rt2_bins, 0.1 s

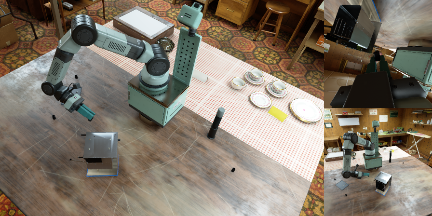R 351 -135 192, -18 89 -43, -78 -39 -48, 14. Camera 862 542 1198, -58 -33 -75, -59 80 10

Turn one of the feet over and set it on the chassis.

0 137 140 136 139 150 123 255
